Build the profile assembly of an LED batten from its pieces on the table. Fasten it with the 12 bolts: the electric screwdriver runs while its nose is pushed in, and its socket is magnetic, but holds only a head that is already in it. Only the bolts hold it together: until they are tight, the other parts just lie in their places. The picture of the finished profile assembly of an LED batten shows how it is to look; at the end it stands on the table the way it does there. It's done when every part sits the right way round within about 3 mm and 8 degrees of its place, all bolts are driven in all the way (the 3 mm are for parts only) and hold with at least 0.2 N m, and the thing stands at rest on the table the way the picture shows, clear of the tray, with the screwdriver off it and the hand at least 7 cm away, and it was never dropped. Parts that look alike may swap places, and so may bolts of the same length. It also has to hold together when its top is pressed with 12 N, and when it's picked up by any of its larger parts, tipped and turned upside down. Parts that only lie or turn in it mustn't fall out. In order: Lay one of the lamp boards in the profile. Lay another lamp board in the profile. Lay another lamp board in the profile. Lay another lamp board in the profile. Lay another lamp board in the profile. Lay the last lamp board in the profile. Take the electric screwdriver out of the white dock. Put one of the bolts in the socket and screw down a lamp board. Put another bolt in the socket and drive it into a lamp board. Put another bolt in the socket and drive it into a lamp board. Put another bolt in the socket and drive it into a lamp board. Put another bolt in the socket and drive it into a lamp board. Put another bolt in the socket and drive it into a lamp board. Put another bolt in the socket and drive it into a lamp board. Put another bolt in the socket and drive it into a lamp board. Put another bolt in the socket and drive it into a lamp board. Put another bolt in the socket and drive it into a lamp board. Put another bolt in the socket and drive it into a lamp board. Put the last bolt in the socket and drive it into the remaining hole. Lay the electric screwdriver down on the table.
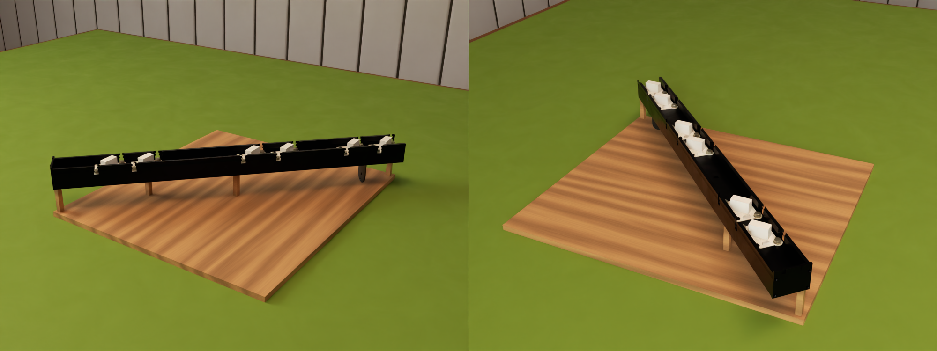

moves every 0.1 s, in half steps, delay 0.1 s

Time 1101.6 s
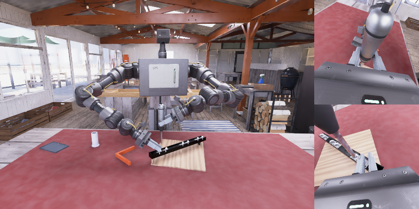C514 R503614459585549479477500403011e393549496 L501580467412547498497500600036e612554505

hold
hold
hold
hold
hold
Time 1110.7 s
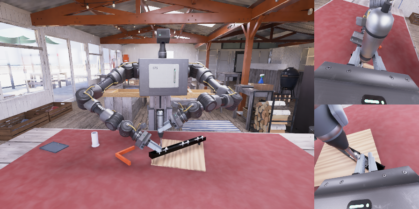C514 R503616460586547479476500403011e393554498 L500590468413549495498505600036e611558507

L499500501
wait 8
L500498500
hold
L499498501
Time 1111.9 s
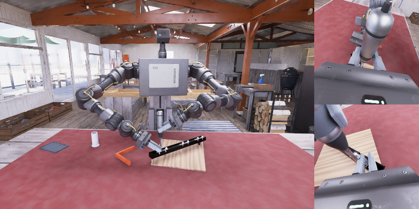C514 R503616460586547479476500403011e393554498 L500590469413550495497505600036e611558507

hold
hold
L499498501
L497498503
L500498500
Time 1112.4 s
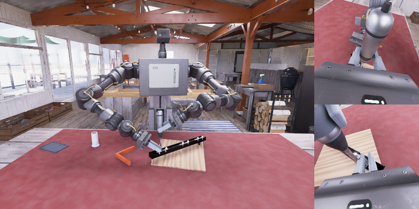C514 R504616460586547479476500403011e393554498 L500590469414550495497506600036e611558507

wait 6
L500500500
L499500501
L499502501
L499502501
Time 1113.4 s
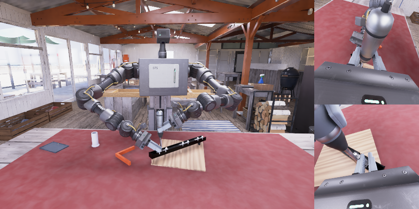C514 R504616460586547479476500403011e393554498 L500590469414550495497506600036e611558507

L499504501
hold
L500500497506500503500
L503500494507500505500
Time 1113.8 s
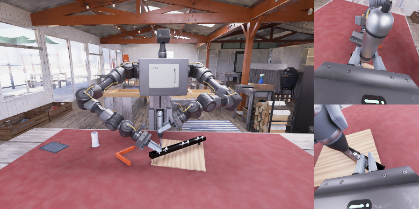C514 R504616460586547479476500403011e393554498 L500591469413550495497506600036e611559507

L505500490508500506500
L506498492508500506500
L505500493
L502500496
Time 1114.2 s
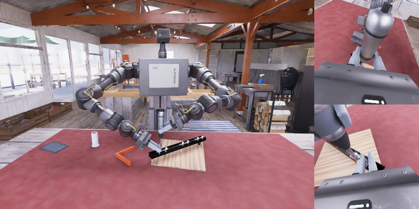C514 R504616460586547479476500403011e393554498 L501591467412547497497501600036e611559508

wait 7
L501502499
L501504499
L501506499
L501508499
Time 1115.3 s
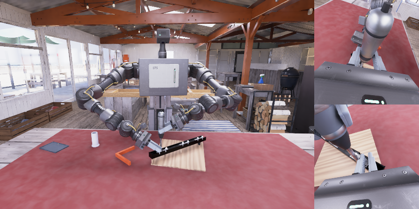C514 R503616460586547479476500403011e393554498 L501591467412547497497501600036e611559508

hold
hold
L500508497501500499500
hold
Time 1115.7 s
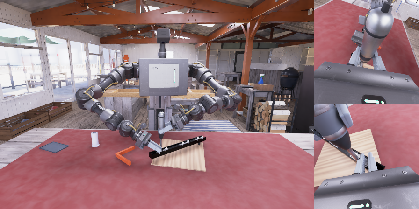C514 R503616460586547479476500403011e393554498 L501591467411546497497500600036e611559508

hold
L500506500
L500508500
hold
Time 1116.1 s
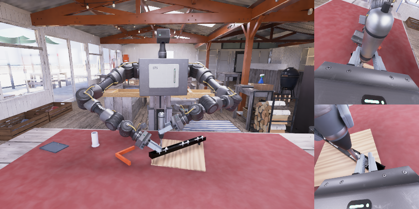C514 R503616460586547479476500403011e393554498 L501591467411546497497500600036e611559508

hold
hold
hold
hold
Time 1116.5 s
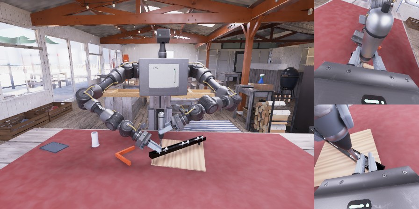C514 R503616460586547479476500403011e393554498 L501591467411546497497500600036e611559508

L500508500
hold
hold
hold
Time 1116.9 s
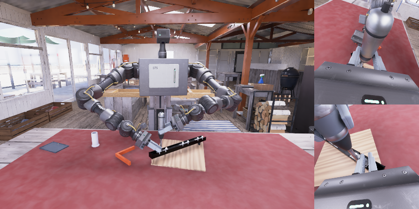C514 R503616460586547479476500403011e393554498 L501592467411546497497500600036e611560508

hold
L500508500
hold
hold
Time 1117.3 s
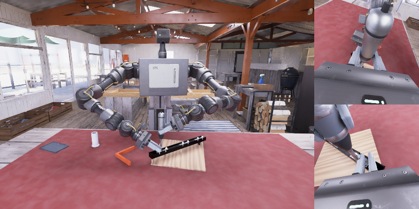C514 R503616460586547479476500403011e393554498 L501592467411546497497501600036e611560508

hold
L501508499
hold
hold
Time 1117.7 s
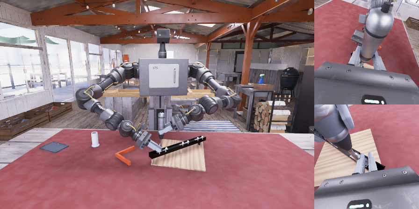C514 R503616460586547479476500403011e393554498 L501592467411546497497500600036e611560508

hold
hold
hold
Le502486493
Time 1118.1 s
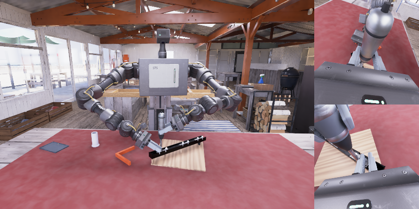C514 R503616460586547479476500403011e393554498 L501592467411546497497500600036e611560508

L500508500
hold
hold
hold
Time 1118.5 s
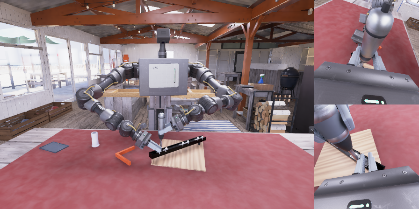C514 R503616460586547479476500403011e393554498 L501592467411546497497501600036e612558508

hold
hold
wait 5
L500502500
L500498500
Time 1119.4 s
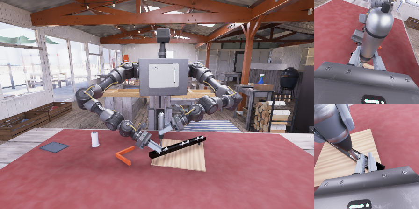C514 R503616460586547479476500403011e393554498 L501592467411546497497501600036e612558508

L501496499
hold
L501504499
L501508499
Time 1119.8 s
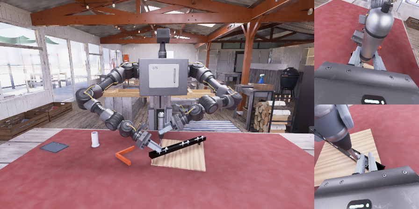C514 R503616460586547479476500403011e393554498 L501592467412547497497500600036e612558507

L500510500
L500510500
L500510500
hold
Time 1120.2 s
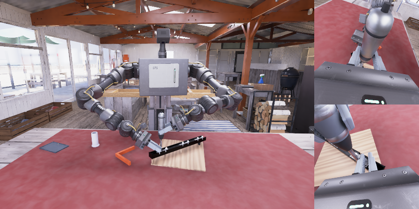C514 R503616460586547479476500403011e393554498 L501592467412547496496500600036e612558508

hold
hold
hold
L500504500
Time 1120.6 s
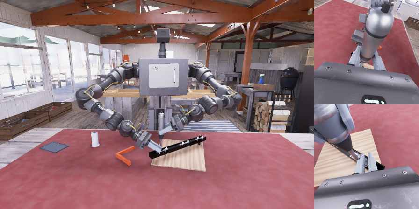C514 R503616460586547479476500403011e393554498 L501592467411546497497500600036e612558508

L500496500
L501488499
L501482499
L501478499
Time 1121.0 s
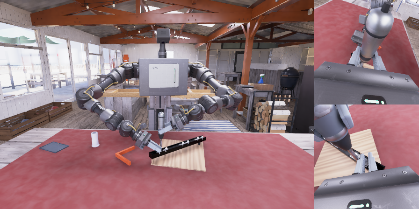C514 R503616460586547479476500403011e393554498 L501591467412547497497500600036e612557507

hold
hold
R499510501 L499498499
hold
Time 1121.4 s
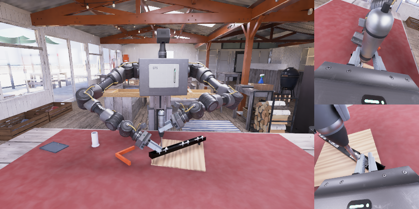C514 R503616460586547479476500403011e393553498 L501589467412547498497500600036e612556507

R497512500
hold
R499512501
hold
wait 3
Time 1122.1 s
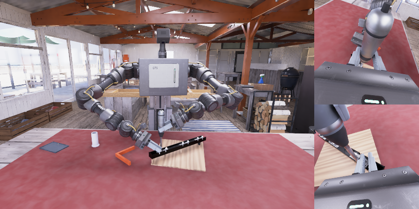C514 R504616459586547479476500403011e393553498 L501589467412547497497500600036e612556507

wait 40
R490500504
R481480506
R460460509506502503500
R437446517511506503500
R414456527521510508500
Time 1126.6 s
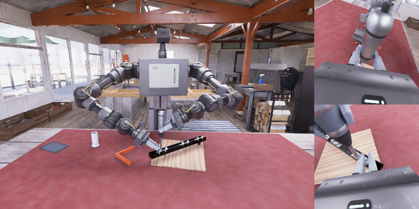C514 R498611461585549480475502403011e386548501 L501589467412547498497500600036e612556507

R401472533529516511504
R391486534533520513500
R388494534535520514497
R386494535535522514500
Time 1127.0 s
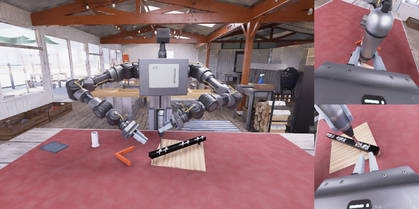C514 R478606467578559480464518409015e372537511 L501589467412547498497500600036e612556507

R388494537533524516500
R386494535532524514500e450452561
R386496535532526514500
R388496534530526516500
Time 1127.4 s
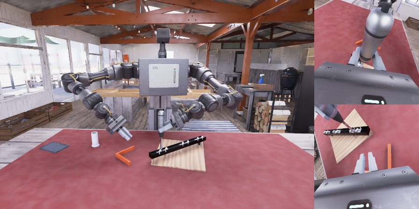C514 R455604474569570483447533422011e362528524 L501589467412547498497500600036e612556507

R386494535530528516500
R385494534528528516505
R385494534528530516500
R386500535528530516497
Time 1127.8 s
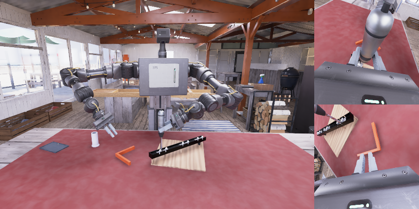C514 R433603481558580485430540441016e355522537 L501589467412547498497500600036e612556507

R386506535526532517500
R384512535525532518500
R384516535523534520509
R385520537522534518500
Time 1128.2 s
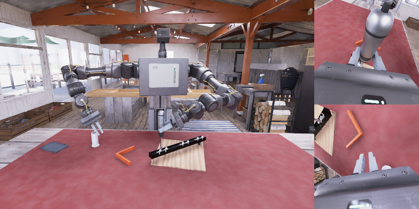C514 R410605488546588489415540466013e352519548 L501589467412547498497500600036e612556507

R388524534520534517500
R384526532519534518500
R387528533517534519500e496502528
R388526534516534521500
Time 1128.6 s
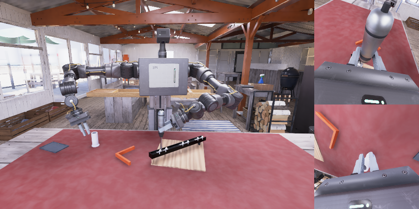C514 R387609495533594492406532492015e350517555 L501589467412547498497500600036e612556507

R389524536515536519500
R389524536515536519500
R388526537513536520500 L501498501
R386526535512536522500
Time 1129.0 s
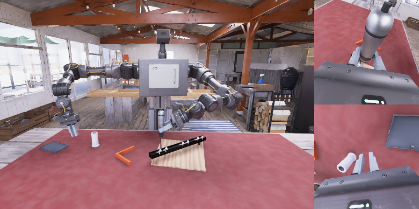C514 R365614502519598496404519519015e350517559 L501589467412547498497500600036e612557506

R388526537509538522500
R395526533507536520500
R407526528506532519500
R433530518504522513500
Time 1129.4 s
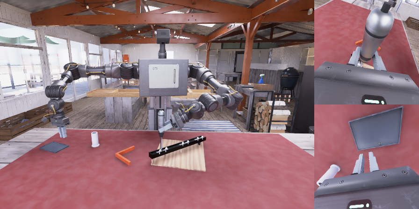C514 R343620509505600499410505543015e350517560 L501589467412547498497500600036e612557507

R466536510501510507500
R490530504
hold
hold
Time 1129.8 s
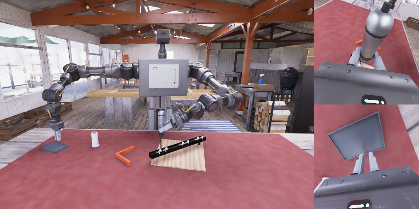C514 R336626511500600500413500550015e350518558 L501589467412547498497500600036e612557507

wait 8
R500500500
hold
hold
hold
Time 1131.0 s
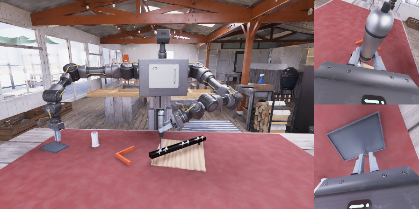C514 R336626511500600500413500549015e350518558 L501589467412547498497500600036e612557506

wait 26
R500502497
R499506496
R497508494
R497508494500498500500
R499508496
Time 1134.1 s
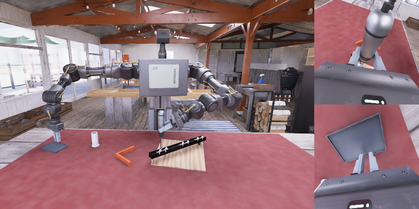C514 R336627510500600500413500549015e350519556 L501589467412547498497500600036e612557506

R499508496
R497508494500498500500
R497508494
R499508496
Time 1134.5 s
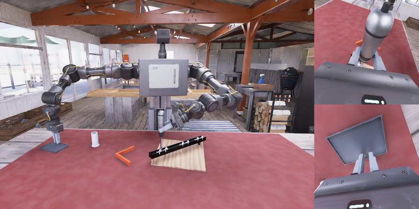C514 R335629508500600500412500548015e351520554 L501589467412547498497500600036e612557506

R500506500
R501506501
R501504501
R500504500
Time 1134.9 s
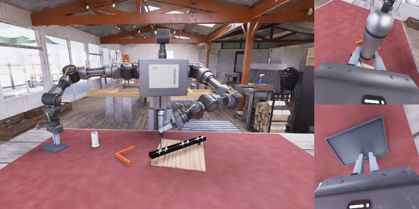C514 R335631508500600500412500548015e351521553 L501589467412547498497500600036e612557506

R500504500
hold
R501502501
R501504501
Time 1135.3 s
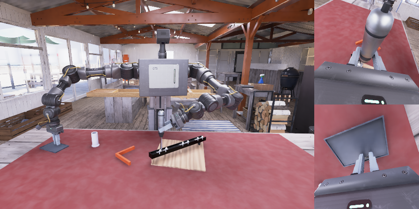C514 R335631508500600500412500548015e351521553 L501589467412547498497500600036e612557506

hold
R500504500
R500504500
R500502500500500500497
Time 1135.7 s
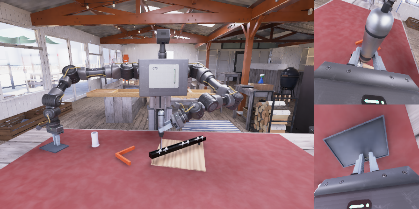C514 R335632508500600500412500548015e351522552 L501589467412547498497500600036e612557506

R500500500
hold
R500500500500500500497
hold
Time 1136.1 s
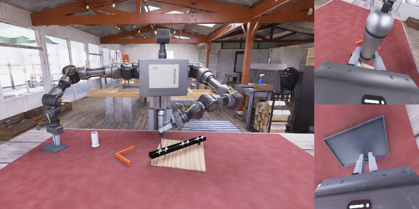C514 R335632508500600500412500548011e351522552 L501589467412547498497500600036e612557506

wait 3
R501498501
R501496501
R500494497
R496496493
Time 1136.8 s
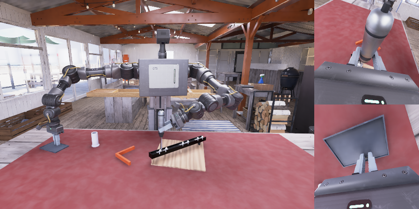C514 R335631508500600500412500548011e351521553 L501589467412547498497500600036e612557506

R494498487
R492500483
R494500481
R494500484
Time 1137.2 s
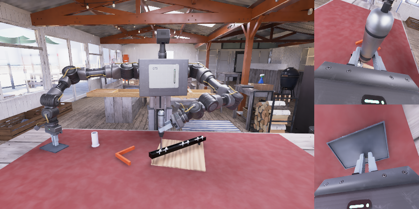C514 R334631505500600500412500548011e352523550 L501589467412547498497500600036e612557507

hold
R499502496500500500505
hold
hold
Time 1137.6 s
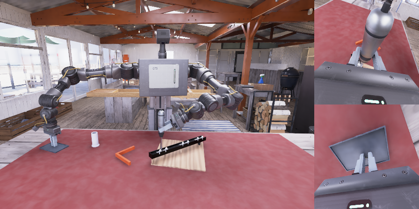C514 R333632504500600500412500548016e352523548 L501589467412547498497500600036e612557506

hold
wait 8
R499490501500494500500
R497480503500488500503
R498480504499472501500
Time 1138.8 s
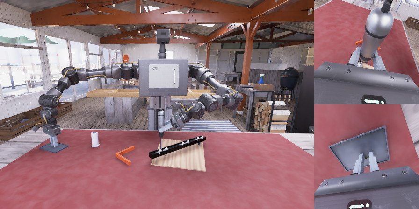C514 R333630504500600500411500545016e352523549 L501589467412547498497500600036e612557506

R500488503500456500497
R500494503500444500497
R497496503500438500500
R498496504500438500500
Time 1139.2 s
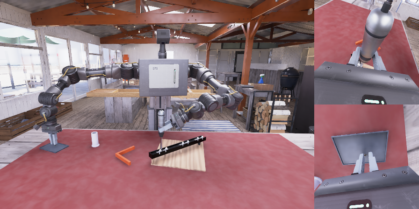C514 R333628504500600500401500517014e351522551 L501589467412547498497500600036e612557507

R498494504500436500497
R498494504500436500500
R497494503500436500497
R499494501500438500500
